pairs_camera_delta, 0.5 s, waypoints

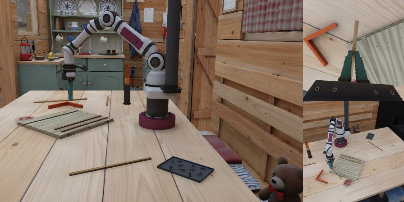R -421 -15 1442, -4 97 23, 45 22 -87, 8. Camera 1149, 2 -98 -22

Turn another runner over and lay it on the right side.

position x=+71 y=+40 z=-124 rotation rx=+0.1 ry=-22.2 rz=-5.8 grip=-8
